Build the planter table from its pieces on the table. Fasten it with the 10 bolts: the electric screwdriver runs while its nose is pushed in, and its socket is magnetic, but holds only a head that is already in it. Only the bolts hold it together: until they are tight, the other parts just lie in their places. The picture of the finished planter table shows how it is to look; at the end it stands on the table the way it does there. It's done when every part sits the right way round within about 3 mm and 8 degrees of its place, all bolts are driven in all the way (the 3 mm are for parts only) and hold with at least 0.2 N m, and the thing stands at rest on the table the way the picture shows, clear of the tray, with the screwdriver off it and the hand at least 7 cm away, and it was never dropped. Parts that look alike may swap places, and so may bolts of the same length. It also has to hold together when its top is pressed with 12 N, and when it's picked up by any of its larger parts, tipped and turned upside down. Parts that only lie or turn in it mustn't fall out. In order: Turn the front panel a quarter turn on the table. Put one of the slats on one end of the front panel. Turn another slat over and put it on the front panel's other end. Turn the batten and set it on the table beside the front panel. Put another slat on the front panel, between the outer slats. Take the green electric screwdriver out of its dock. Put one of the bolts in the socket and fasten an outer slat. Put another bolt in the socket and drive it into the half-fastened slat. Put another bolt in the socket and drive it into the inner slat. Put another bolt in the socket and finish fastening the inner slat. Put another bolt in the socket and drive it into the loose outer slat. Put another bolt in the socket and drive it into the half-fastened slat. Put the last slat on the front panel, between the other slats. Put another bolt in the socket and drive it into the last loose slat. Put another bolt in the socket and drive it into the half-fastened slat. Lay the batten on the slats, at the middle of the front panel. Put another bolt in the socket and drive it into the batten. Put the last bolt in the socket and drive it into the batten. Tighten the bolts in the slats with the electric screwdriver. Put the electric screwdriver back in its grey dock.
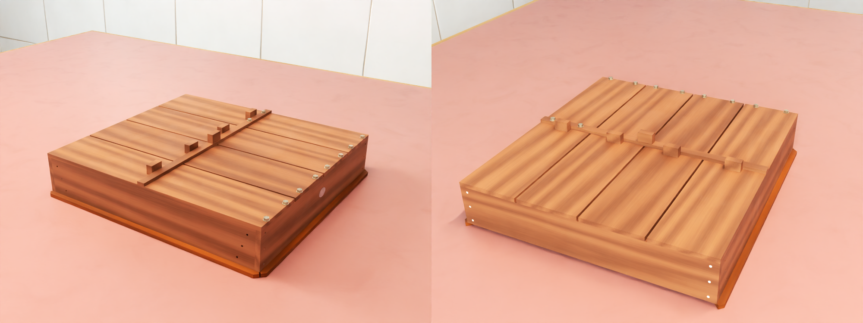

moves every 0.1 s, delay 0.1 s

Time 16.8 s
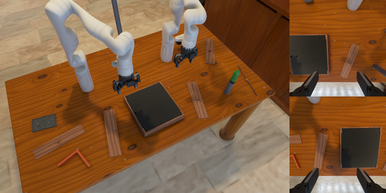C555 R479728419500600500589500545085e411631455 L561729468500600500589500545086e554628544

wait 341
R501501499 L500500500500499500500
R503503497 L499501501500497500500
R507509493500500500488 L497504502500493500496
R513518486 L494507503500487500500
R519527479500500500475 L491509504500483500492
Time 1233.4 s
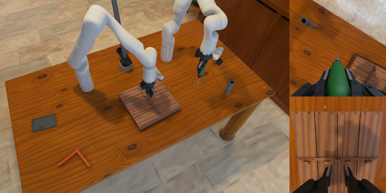C555 R509772446501600500551499414028e448643454 L585731460501600500445501416037e566631534

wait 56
R498500499 L498499500
R494500498500500500503 L494499498
R483501495 L481499495
R470502492 L467498492e496500498
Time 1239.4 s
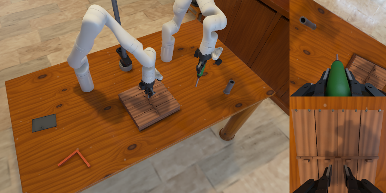C555 R507772445501600500551499414030e447643453 L583731459501600500446501416037e566631534

R460502485500500500494 L455497491
R456502480500499500493 L450496490
R458501472 L446497492499501501500
R462501466 L446497494
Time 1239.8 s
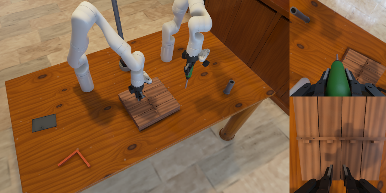C555 R490773438501600500552499414024e437638452 L563730455501600500445501416037e563631532

R466501460 L446496497
R468502459500499501500 L446495499500500501500
R467502459 L445496501500500502500
R465502460500499500497 L444497501
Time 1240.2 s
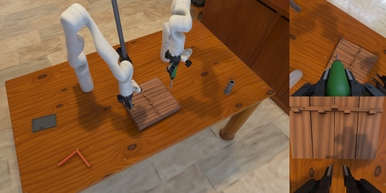C555 R475774421500600500553499415024e427637447 L540729454500600499445499416037e557631530

R462502463 L449498501499500501500
R461502466500500500496 L456498502
R460502469 L470499501
R459501471 L484499500
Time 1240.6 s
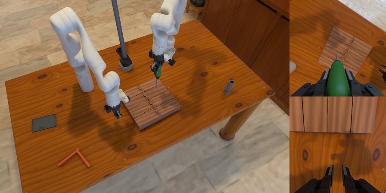C555 R458774406501600500553500415020e418637441 L519728455499600498445498416037e552631527

R457501473 L495499499500500501500
R455502474500499501500
R453503477500499501503
R452502479
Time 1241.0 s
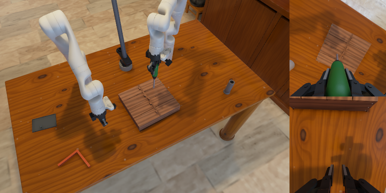C555 R439775394500600500554500416020e408637437 L516728455498600498445498417037e551632525

R451501482
R451501485499500500495
R450502489e480500501
R449502491
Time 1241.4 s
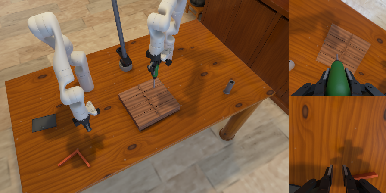C555 R417776387500600500554500416017e397638436 L516728455498600498445498417037e551632525

R448501494
R448501496
R448501500
R448502503500499501500
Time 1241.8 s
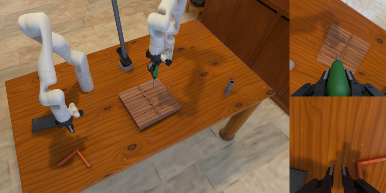C555 R395777385500600499554499416017e387638437 L516728455498600498445498417037e551632525

R448503507500499501503
R448503509500499500497
R449502513
R451501515500500500492
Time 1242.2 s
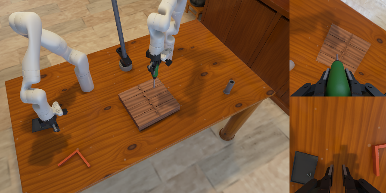C555 R372778389500600500556500417016e376639440 L516728455498600498445498417037e551632525

R453501518
R454501519
R458504520500499501500
R463508519
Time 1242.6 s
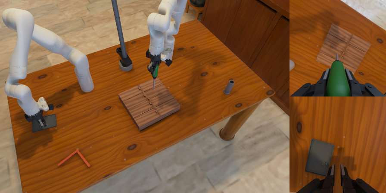C555 R352778397500600500556499417012e367639446 L516728455498600498445498417037e551632525

R474516514
R485523508500500500503
R495527504501500500503
R498525502500500501503
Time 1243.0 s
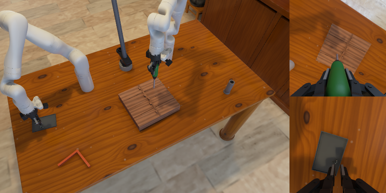C555 R342786402500600500556500417016e358642447 L516728455498600498445498417037e551632525

R501517500500500501496
R500509500
R500503499
hold
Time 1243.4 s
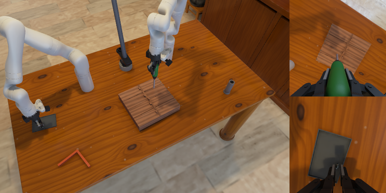C555 R342793403500600500556500417011e355646442 L516728455498600498445498417037e551632525

hold
hold
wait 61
R500501499
R500503499500501500500
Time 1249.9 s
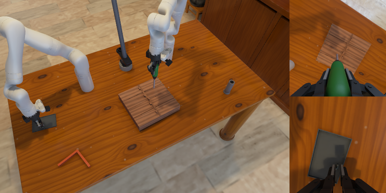C555 R342793402499600500556500417011e355646441 L516728455498600498445498417037e551632525

R500506500500503500500
R500508500500504499500
R501509500
R500508500500501500500
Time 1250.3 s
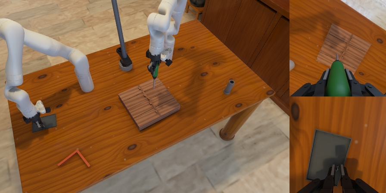C555 R342795402500600500553500415011e354647440 L516728455498600498445498417037e551632525

R500506500
R500504500
hold
R500501500
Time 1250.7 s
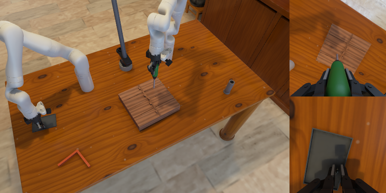C555 R342798402500600500553500415011e353649438 L516728455498600498445498417037e551632525

R500501500500500500495
hold
hold
hold
hold
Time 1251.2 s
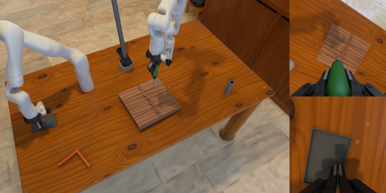C555 R342797402500600500553500415001e354649438 L516728455498600498445498417037e551632525

R500503501500500500497
hold
hold
R501503501
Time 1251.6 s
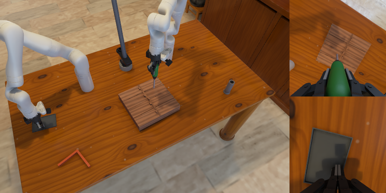C555 R342797402500600500553500415000e354648438 L516728455498600498445498417037e551632525

R501503502
R502503503
R503503506
R504503508
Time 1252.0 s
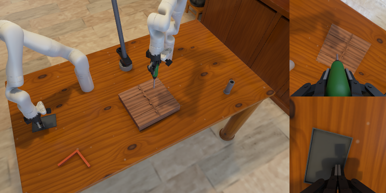C555 R342797402499600499553500415000e354648438 L516728455498600498445498417037e551632525

R505503509
R505503508501500499506
R505503509
R499500498500500500500
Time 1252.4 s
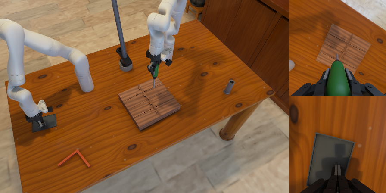C555 R343797405500600500553500415000e354647439 L516728455498600498445498417037e551632525

hold
hold
R500500501500500500500
hold
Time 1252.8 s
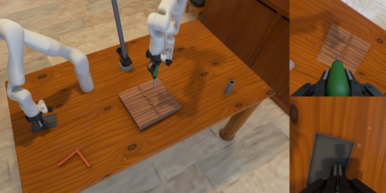C555 R343797405500600500553500415002e354648439 L516728455498600498445498417037e551632525

hold
hold
hold
hold
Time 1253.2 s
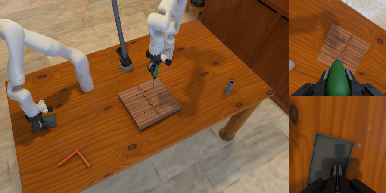C555 R343797405500600500553500415002e354647439 L516728455498600498445498417037e551632525

R500500500500500500509
hold
hold
hold
hold
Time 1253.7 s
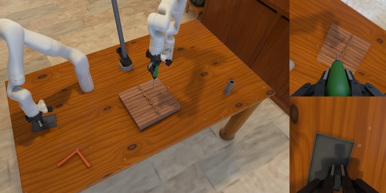C555 R343797405500600499553500415011e354647439 L516728455498600498445498417037e551632525

R500500500
R500499500
R500496500
R499493500500500501503
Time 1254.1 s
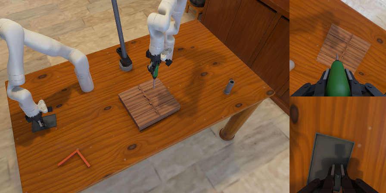C555 R343797405500600500553500415011e354647439 L516728455498600498445498417037e551632525

R497493501499500503503
R495493503498500504503
R495495503498500504495
R497497501498500503500
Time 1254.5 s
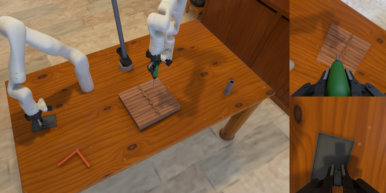C555 R342794405496600498553501415014e357645441 L516728455498600498445498417037e551632525

R499499501
hold
hold
hold
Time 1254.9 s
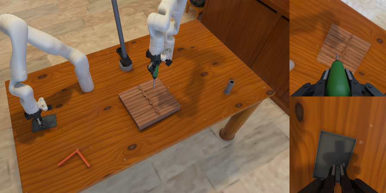C555 R341793406493600496553500415008e359644442 L516728455498600498445498417037e551632525

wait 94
R500501499
R502502498498499497500
R504504496497497494505
R505506494495496491500
R507508493494496490500
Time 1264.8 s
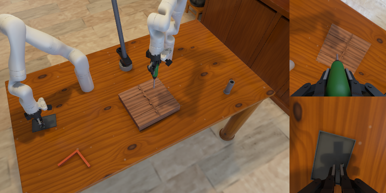C555 R342794405498600494554496416008e355645444 L516728455498600498445498417037e551632525

R503509496
R501507498498499497500
R501505500
R500503501
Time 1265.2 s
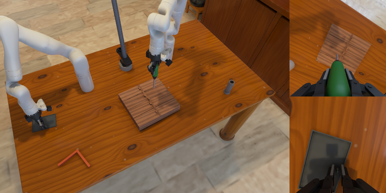C555 R344798403507599489557487419013e345649448 L516728455498600498445498417037e551632525

R501501501500500500503
R500501500500500500497
R500501500500500500493
R500501500500500500485
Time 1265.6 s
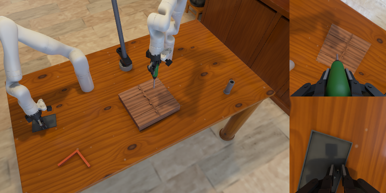C555 R344798403508599488557486419015e344649448 L516728455498600498445498417037e551632525

hold
hold
hold
hold
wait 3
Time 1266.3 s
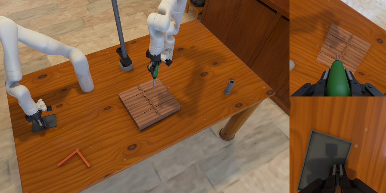C555 R344798403507599488557486419006e344649448 L516728455498600498445498417037e551632525

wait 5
R500499501501501500500
R500496502501502500500
R501495507500510500500
R502497515500520500500
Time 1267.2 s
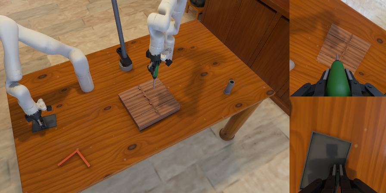C555 R344797404507599489554487417006e345649448 L516728455498600498445498417037e551632525

R502500517499523500500
R501502514500519500500
R501503509500512500500
R501503504500504501514
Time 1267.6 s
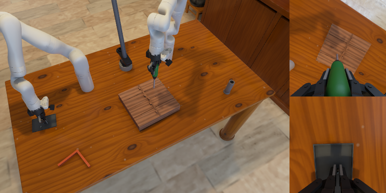C555 R345798410504599487527486405006e349646449 L516728455498600498445498417037e551632525

R501503501500501500505
R501502500500500500500
hold
hold
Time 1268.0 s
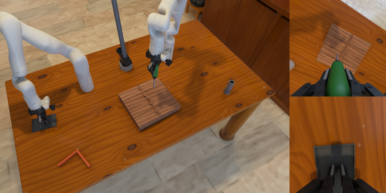C555 R345798411503599487525486404010e350646449 L516728455498600498445498417037e551632525

R500500500
hold
R500499500
R500498500
R499494499501500501500
R497491499503500502503
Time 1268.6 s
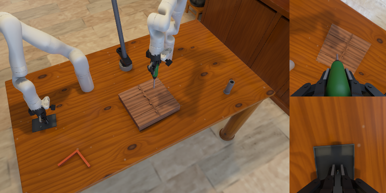C555 R345798411503599487526486404011e350646449 L516728455498600498445498417037e551632525

R493490497505500505503
R490492496508501507503
R491495496507501507495
R494497498505500505500
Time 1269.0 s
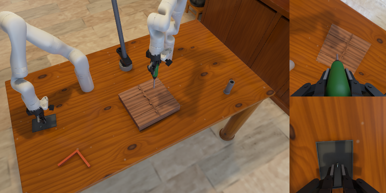C555 R342794410497600494526495403014e359643444 L516728455498600498445498417037e551632525

hold
hold
hold
hold
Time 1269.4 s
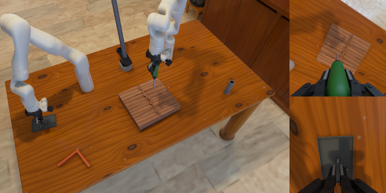C555 R341793409493600498526500403008e363643440 L516728455498600498445498417037e551632525

hold
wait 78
R500501500
R499503499
R499506500
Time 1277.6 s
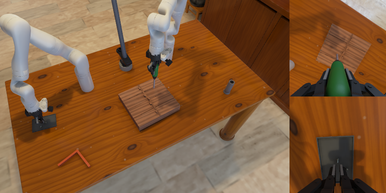C555 R341794409492600498526500403008e363643440 L516728455498600498445498417037e551632525

R499509500
R499511500
R499509500
R499505500
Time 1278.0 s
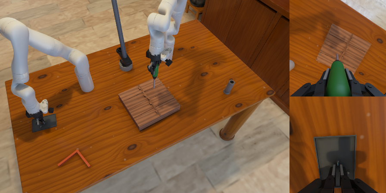C555 R340798409492600498526500403008e361645437 L516728455498600498445498417037e551632525

R501504501
hold
hold
R500502500500500500495
hold
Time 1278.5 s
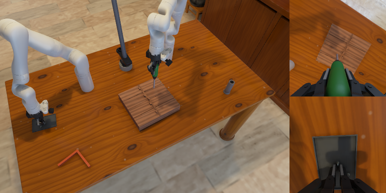C555 R340799409492600498526500403008e361646436 L516728455498600498445498417037e551632525

hold
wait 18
R501501500
R501499501
R501494501
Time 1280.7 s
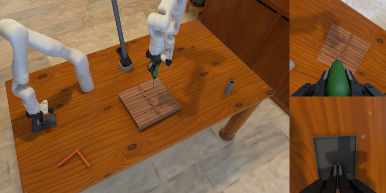C555 R340799409492600498526500403002e360646436 L516728455498600498445498417037e551632525

R500484499
R502476499501500499500e513486516
R509473502503498498500
R519475505504495497500
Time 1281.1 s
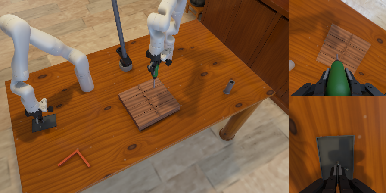C555 R341793409493600498526500403002e364642441 L516728455498600498445498417037e551632525

R531481507507493495500
R542487510509491493500
R549489511510489492500
R551490512510488491500
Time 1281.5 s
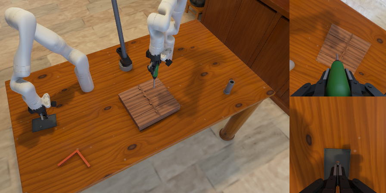C555 R353784412499600507536507407002e370638446 L516728455498600498445498417037e551632525

R551491512510488490500
R552491513510489489500
R552491512510489489500
R552491511509489489500
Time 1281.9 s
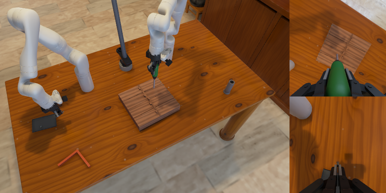C555 R375779417510597521553513416002e374637445 L516728455498600498445498417037e551632525

R552491510509489488500
R552491509508489487500
R552491508508489487500
R553491509508490487500
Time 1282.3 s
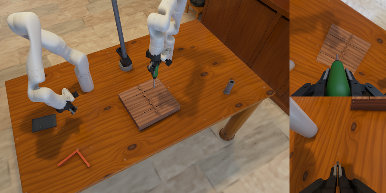C555 R398775421521591536568513428002e375639439 L516728455498600498445498417037e551632525

R551491511508490487500
R550491512507491487500
R548492515507493487500
R548494515507494488500e503514477
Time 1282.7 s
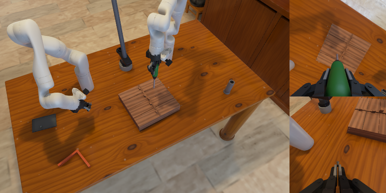C555 R420771426530582549580507440002e375644430 L516728455498600498445498417037e551632525

R549496511508497489500
R551499509509499491500
R552502508510500493500
R552503508509500494500
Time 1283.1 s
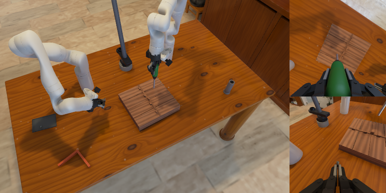C555 R441769431539570560584501445002e378651419 L516728455498600498445498417037e551632525

R552503506509500493500e519528467
R552503506509501493500
R552503507509501494500
R553503507509501494500
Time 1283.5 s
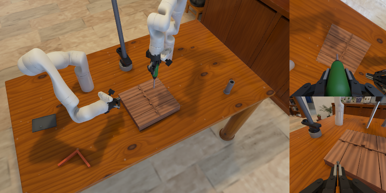C555 R464770434544557569584500446002e386664404 L516728455498600498445498417037e551632525

R553503506509501493500
R552504506510501493500
R552504507509501494500
R552503507509501494500
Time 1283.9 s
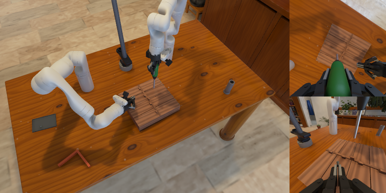C555 R487772436549543576584500446002e397680392 L516728455498600498445498417037e551632525

R549502508508501494500e531536486
R544503510507501495500
R536502516505501497500
R526501520503501498500
